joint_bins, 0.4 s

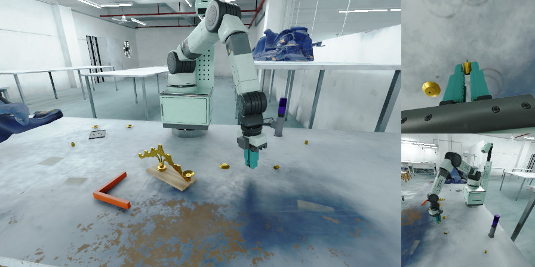R joints -41 60 -5 90 21 32 70, 400 318 49, -8 10 -99, 76 65 0, 14. Camera 1032 231 401, -92 -14 -36, -15 99 0

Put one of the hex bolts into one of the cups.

178 137 170 119 138 144 91 30
